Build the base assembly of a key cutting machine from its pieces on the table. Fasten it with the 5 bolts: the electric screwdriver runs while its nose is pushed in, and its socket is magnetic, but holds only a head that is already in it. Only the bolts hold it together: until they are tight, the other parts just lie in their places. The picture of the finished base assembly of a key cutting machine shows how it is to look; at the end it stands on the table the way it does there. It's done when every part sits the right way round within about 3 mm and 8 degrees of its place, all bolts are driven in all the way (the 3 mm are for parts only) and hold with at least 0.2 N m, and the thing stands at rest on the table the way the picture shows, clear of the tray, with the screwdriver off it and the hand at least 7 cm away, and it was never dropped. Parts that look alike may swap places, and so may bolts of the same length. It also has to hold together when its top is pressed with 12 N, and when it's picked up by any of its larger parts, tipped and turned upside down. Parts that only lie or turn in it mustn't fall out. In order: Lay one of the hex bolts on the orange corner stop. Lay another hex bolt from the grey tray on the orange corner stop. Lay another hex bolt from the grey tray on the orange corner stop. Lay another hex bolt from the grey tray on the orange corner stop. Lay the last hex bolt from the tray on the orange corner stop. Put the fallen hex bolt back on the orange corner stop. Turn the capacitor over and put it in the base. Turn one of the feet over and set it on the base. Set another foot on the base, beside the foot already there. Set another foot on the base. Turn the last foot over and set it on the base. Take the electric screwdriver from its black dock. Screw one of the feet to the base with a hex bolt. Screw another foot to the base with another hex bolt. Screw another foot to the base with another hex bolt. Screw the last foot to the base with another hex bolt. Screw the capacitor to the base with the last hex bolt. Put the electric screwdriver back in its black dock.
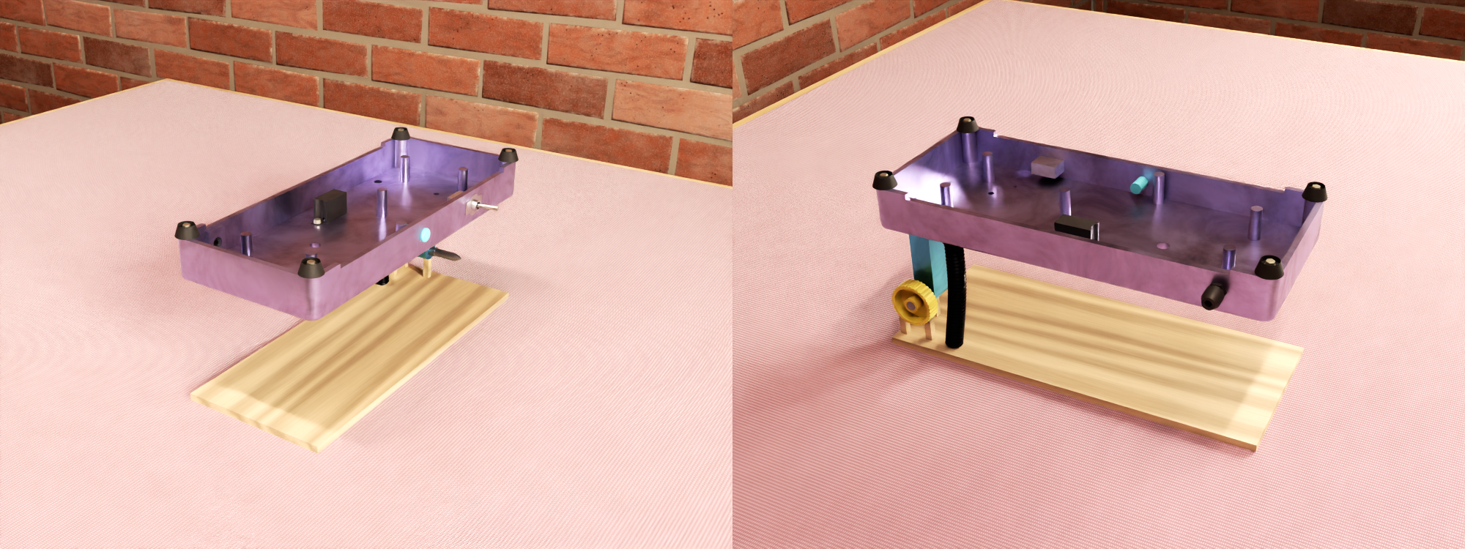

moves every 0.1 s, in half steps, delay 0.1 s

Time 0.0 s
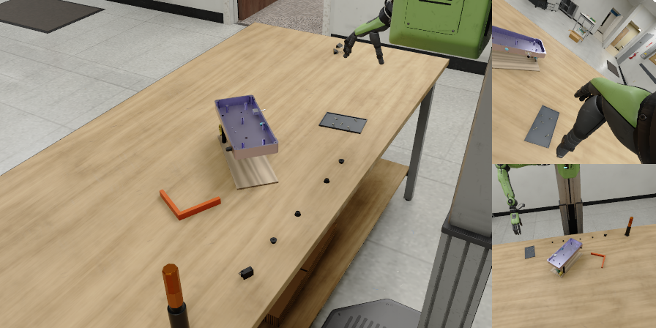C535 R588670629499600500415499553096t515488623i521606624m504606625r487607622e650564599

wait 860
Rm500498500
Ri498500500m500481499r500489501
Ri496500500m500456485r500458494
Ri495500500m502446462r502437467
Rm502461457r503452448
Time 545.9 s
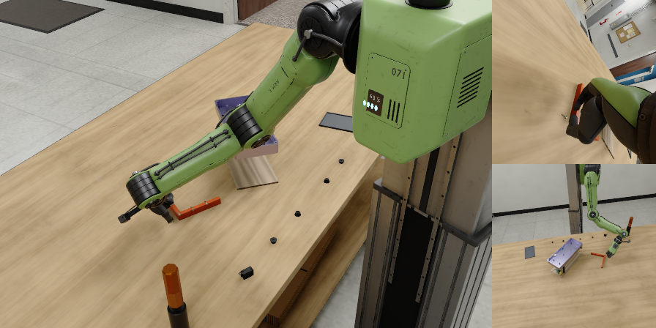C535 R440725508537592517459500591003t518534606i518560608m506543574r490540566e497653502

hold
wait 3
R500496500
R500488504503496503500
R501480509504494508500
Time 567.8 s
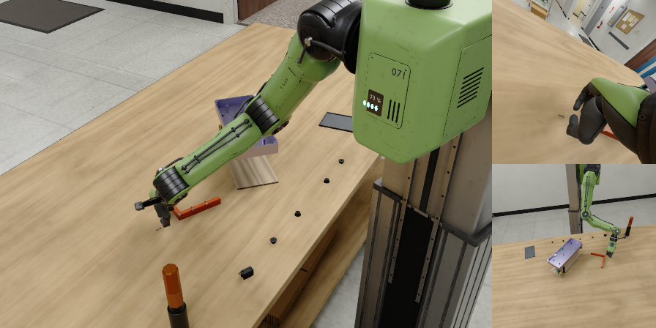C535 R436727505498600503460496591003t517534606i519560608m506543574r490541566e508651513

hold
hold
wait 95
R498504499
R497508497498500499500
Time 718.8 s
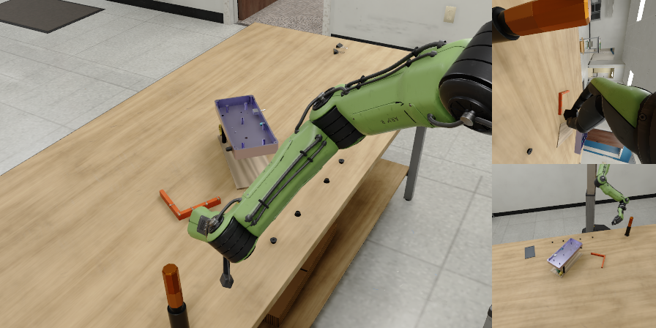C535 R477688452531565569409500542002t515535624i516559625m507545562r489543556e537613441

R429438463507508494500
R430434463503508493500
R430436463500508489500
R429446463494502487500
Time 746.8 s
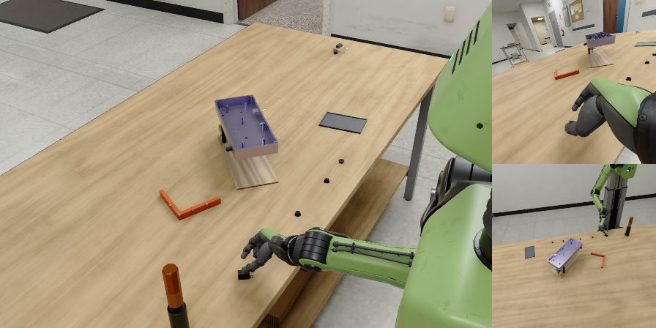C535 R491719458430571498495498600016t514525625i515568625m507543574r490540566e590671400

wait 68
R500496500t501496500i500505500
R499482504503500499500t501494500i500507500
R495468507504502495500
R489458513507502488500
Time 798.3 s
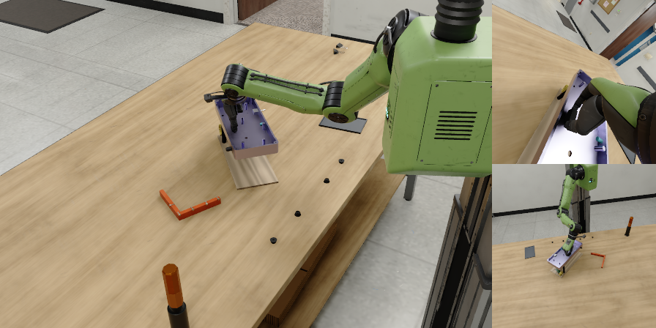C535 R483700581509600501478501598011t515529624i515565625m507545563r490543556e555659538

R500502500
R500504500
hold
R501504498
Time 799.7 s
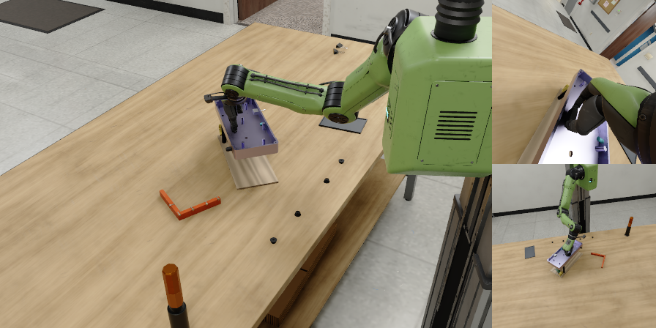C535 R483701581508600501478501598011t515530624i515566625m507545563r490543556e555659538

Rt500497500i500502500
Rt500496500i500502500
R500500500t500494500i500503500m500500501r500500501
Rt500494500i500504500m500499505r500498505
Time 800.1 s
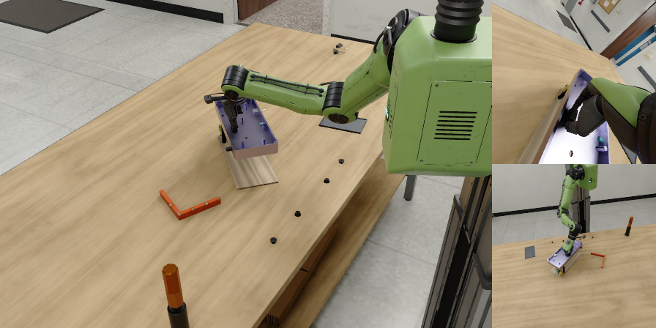C535 R483701581509600501478501598016t515526624i515570625m507545563r490543556e555660538

Rm500498507r500499505
Ri500501500m500499507r500499505
Rm500500506r500499505
Rr500499505
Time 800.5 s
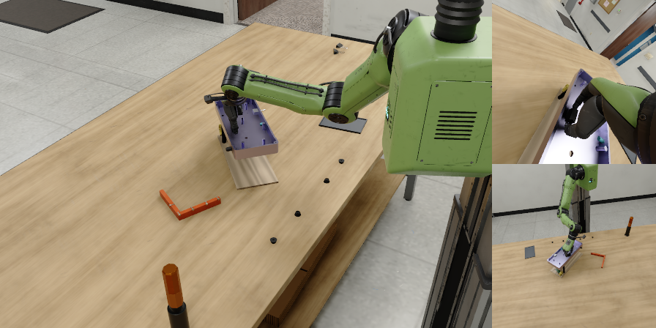C535 R483701581509600501478501598021t515522624i515573625m507543571r490541562e555660538

Rm500500503
hold
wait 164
R500494500
R500476500502502501500
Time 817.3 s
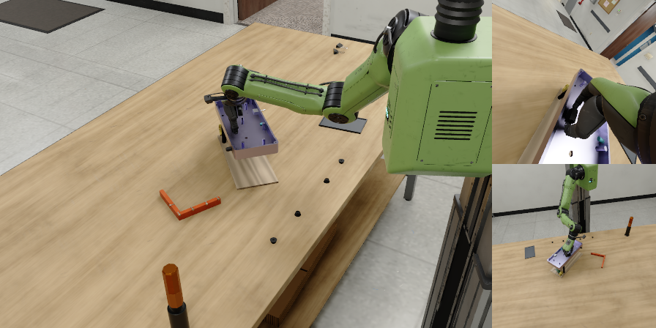C535 R483701581509600501478501598022t515521624i515573625m507543574r490540566e555659538

R500458500502504501500
R500448500503506499500
R498452499
R501474498501502498500
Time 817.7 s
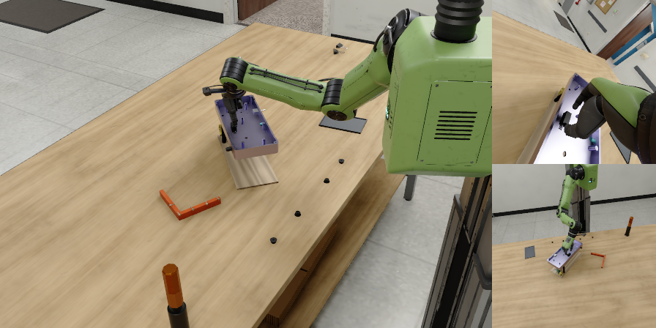C535 R483693581509600502481499598022t515521624i515573625m507543574r490540566e554658539

R501492498
R500500500
hold
hold
hold
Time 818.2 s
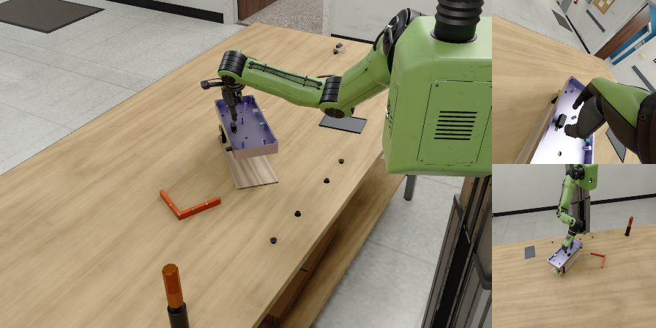C535 R483690581509600502482499598022t515521624i515573625m507543574r490540566e553657540

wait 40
B495500500
B491500500
B492500500
R504498500 B492500496
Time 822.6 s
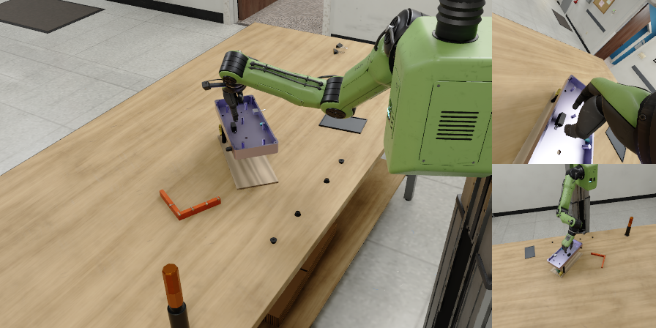C535 R484690581510600502482499598022t515521624i515573625m507543574r490540566e555657540

R506502507501504498500 B484500486
R520504520503508497500 B470501472
R542500531507512498500 B457502460
R554496533507512498500 B448502452
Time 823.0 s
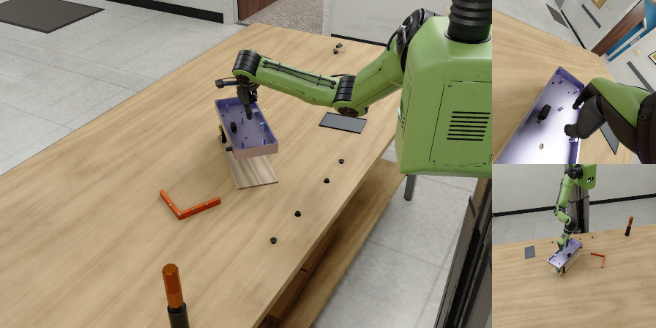C535 R499691586511599503489499599022t515521624i515573625m507543574r490540566e568656541

R543498522505510498500 B444503449
R521502512503508497500 B444503449
R505502504 B449502454
R491498495500498500500 B458501463
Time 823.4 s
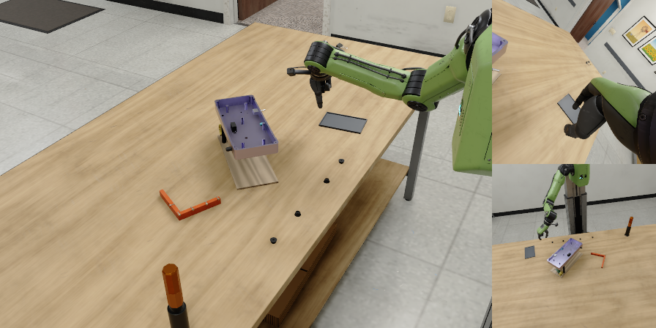C535 R556691599514599504512495599022t515521624i515573625m507543574r490540566e612655541

R477496487499494502500 B470501473
R459498483497490503500 B485500486
R449498481494488504500
R447500482494488504500
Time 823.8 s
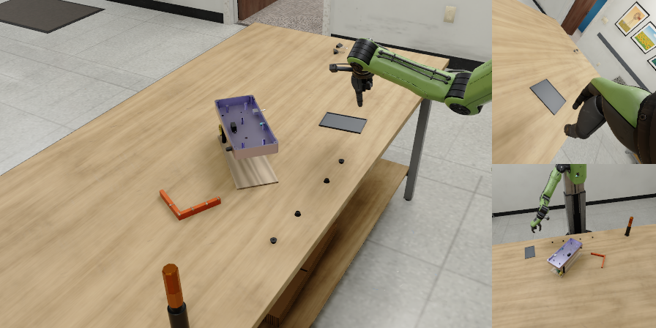C535 R580690597512599502517496599022t515521624i515573625m507543574r490540566e632656536

R466500487497492503500
R490496492499496502500
R500496496
hold
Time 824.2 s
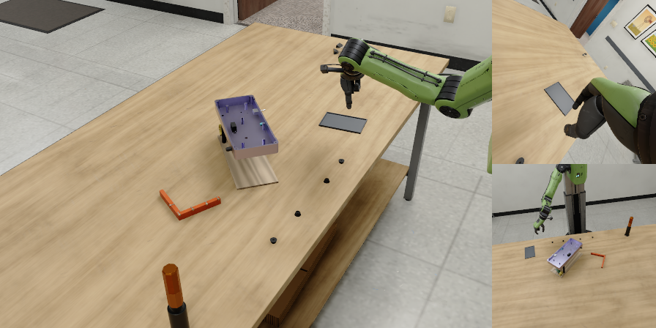C535 R571690594510600500510499599022t515521624i515573625m507543574r490540566e628657535

hold
hold
R500500500500500500500
hold
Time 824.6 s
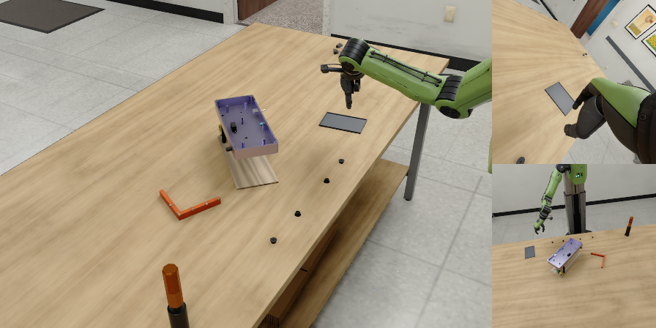C535 R571690594510600500510499599022t515521624i515573625m507543574r490540566e628657535

hold
hold
hold
hold
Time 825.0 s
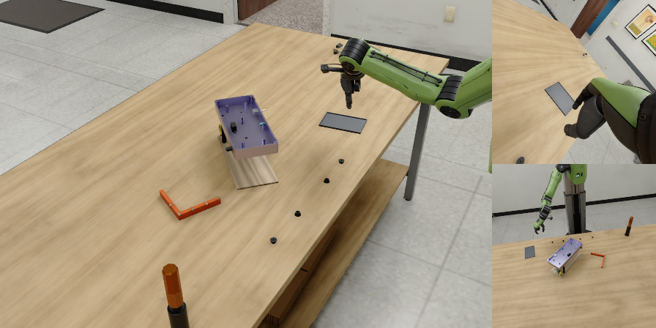C535 R571690594509600500510499599022t515521624i515573625m507543574r490540566e628657535

R501500498500498500500i500499500
R498506495501490498500t501506499i501495499m500500499
R496514492501482496500t501515497i502486497m500500497r500500497
R495520490500478494500t502523494i503478494m500500497
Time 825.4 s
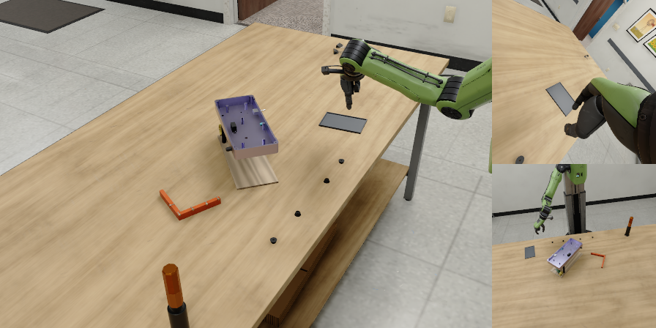C535 R571691593511599501505499600016t515525624i516569624m507543574r490540566e628657535

R493524489501472492500t501519495i502482495m500500497r500500497
R492528488502468490500t499488503i498511503m499500502r500500502
R492530486503466491500r500500503
R491530484503466491500m500500502
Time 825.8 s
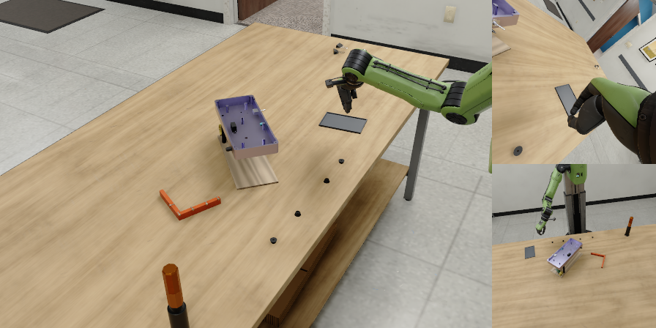C535 R570697591517598505483498599004t516534622i516561623m506543572r490540564e631660532

R492530482503466491500m500500501
R492528480505466491500
R494528481505466491500
R494528481505466491500
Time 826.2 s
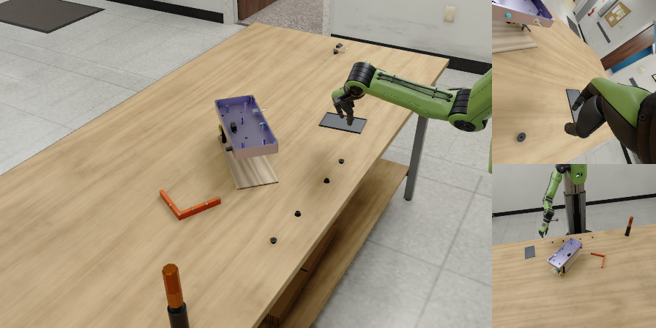C535 R569703588521597513458497591017t515524624i515569625m506543574r490540566e635663529

R495528479505466491500
R496526477505466491500
R496524475507466492500
R496526477507466492500
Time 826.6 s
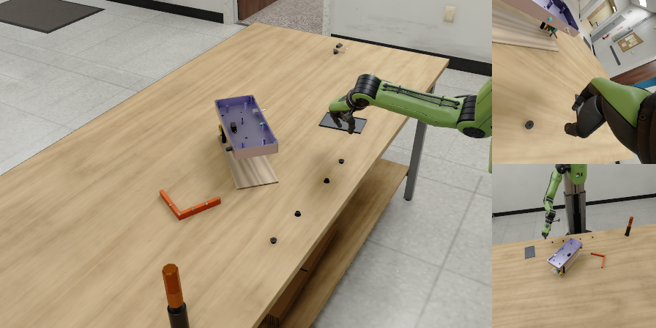C535 R568709584523594523435497576017t515524624i515569625m506543574r490540566e639666525

R498524478508466490500
R498522478510468491500
R496522475509468493500
R497524473509466493500
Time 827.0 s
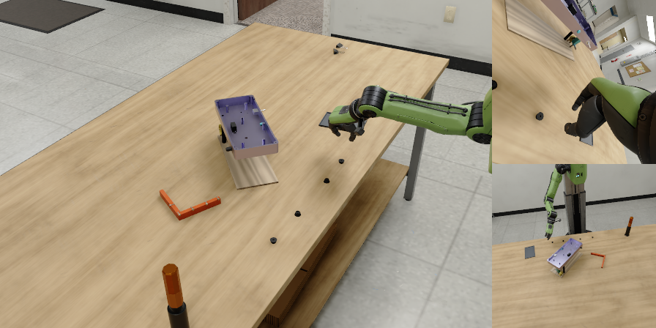C535 R568713580522591535418498557017t515524624i515569625m506543574r490540566e644668521

R498522471511468493500
R499520474511470493500
R500516477511472493500
R499514478510476495500
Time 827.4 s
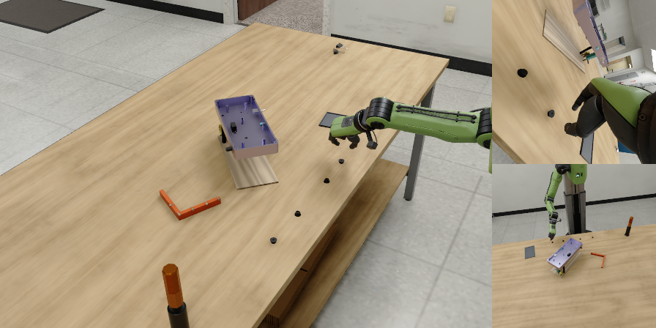C535 R568718575517586547407499536017t515524624i515569625m506543574r490540566e648670517

R499512480508480496500
R500510483508484496500
R500508487505488498500
R498504493
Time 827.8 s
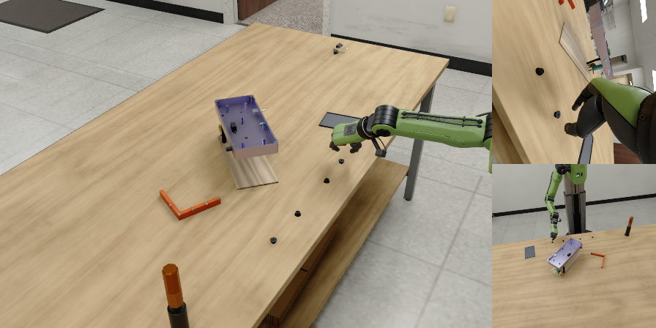C535 R568720572512583555402500521017t515524624i515569625m506543574r490540566e652671514

hold
R500500500500500500500
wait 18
R498500499500498500500
R497504501504494500500
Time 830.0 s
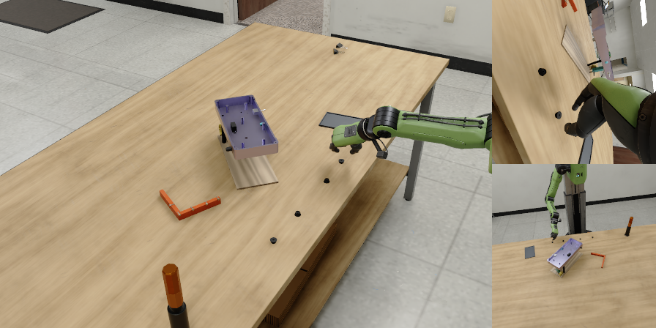C535 R568720571512583555402500520017t515524624i515569625m506543574r490540566e652671514

R499508504508488501500
R499514504513482500500
R499516504515478501500
R499516504516474502500
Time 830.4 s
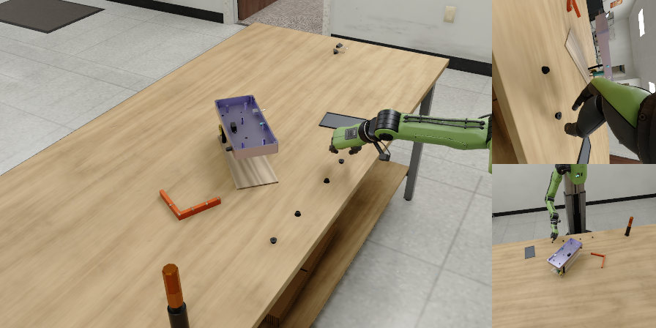C535 R567722572506579561401499511017t515524624i515569625m506543574r490540566e653671513

R501516503521472501500
R502516501521472501500
R502514501521474501500
R503514499521474501500
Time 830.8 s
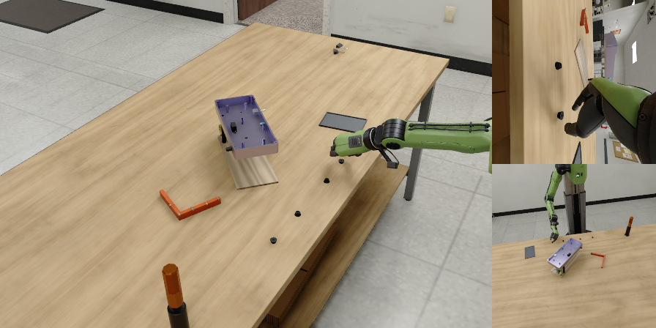C535 R566725574492570571400498491017t515524624i515569625m506543574r490540566e657671512

R503512497523476502500
R504512495522478504500
R506510496520480503500
R506510496518484503500
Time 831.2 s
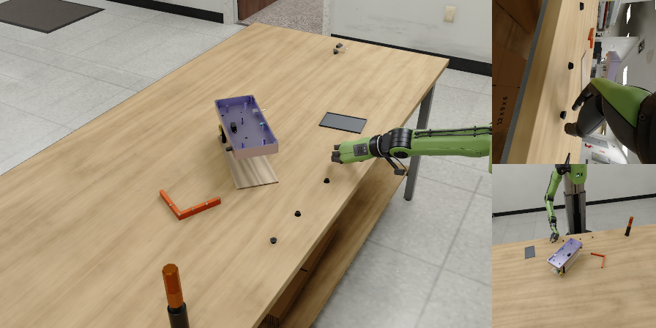C535 R566727574477557579404499473017t515524624i515569625m506543574r490540566e659671511

R505512498514488503500
R503514497509492503500
R503512499507494503500
R500508500506496502500
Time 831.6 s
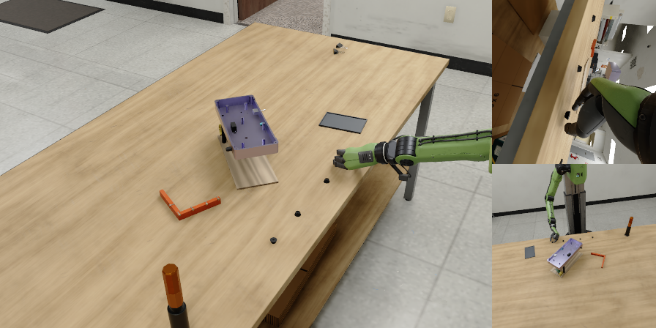C535 R567729573468547582407501463017t515524624i515569625m506543574r490540566e660671509

R500506500
hold
hold
hold
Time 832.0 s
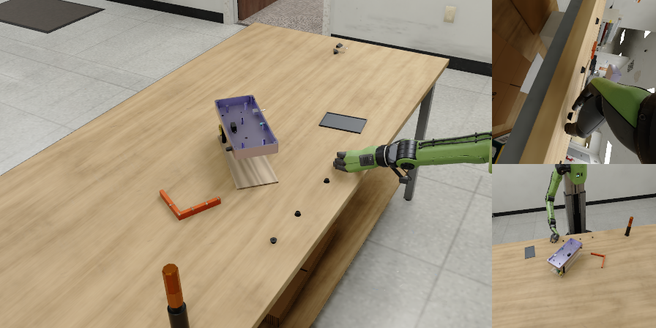C535 R567731573466545583408501462017t515524624i515569625m506543574r490540566e659672509

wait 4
Rt500502500i500499500
Rt500505500i500497500
hold
Rt500504500i500497500
Rt500504500i500497500
Rt500504500i500497500
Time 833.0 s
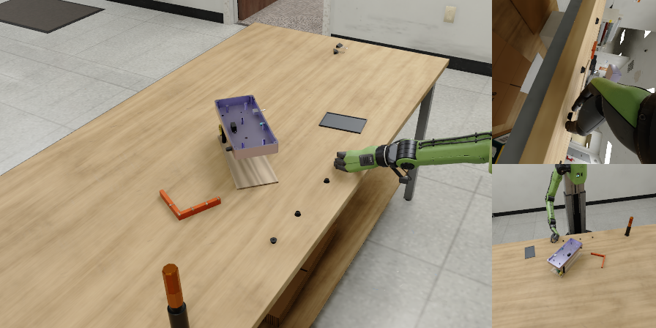C535 R567731573466545583408501462011t515529624i515566625m506543574r490540566e659672509

Rt500504500i500496500
Rt500504500
Rt500504500i500496500
Rt500503499i500497499
